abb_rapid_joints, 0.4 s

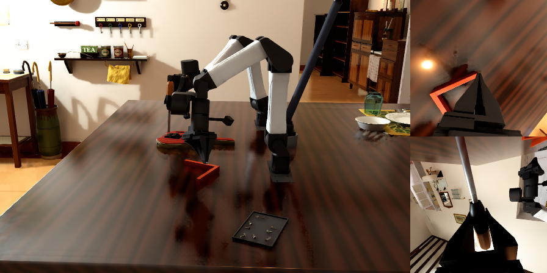R joints 27 14 120 -38 50 -6, 463 20 931, 40 92 -7, -92 39 -5, 29. L joints -5 0 121 55 114 -62, 304 425 839, 2 40 -92, 83 51 25, 2. Camera 263 1599 1262, 4 -96 -28, -100 -4 1
T_ROB_R: MoveAbsJ [26.6,13.9,120.1,-38.4,50.2,-6.4], vmax, fine, tool0;
T_ROB_R: g_MoveTo 29.3;
T_ROB_L: MoveAbsJ [-5.0,0.1,120.8,55.4,113.5,-61.6], vmax, fine, tool0;
T_ROB_L: g_MoveTo 1.8;

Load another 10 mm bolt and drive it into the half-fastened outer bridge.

T_ROB_R: MoveAbsJ [26.8,13.6,120.1,-38.1,50.2,-6.4], vmax, fine, tool0;
T_ROB_R: g_MoveTo 19.3;
T_ROB_L: MoveAbsJ [18.3,0.3,122.1,56.7,120.2,-63.4], vmax, fine, tool0;
T_ROB_L: g_MoveTo 0.0;
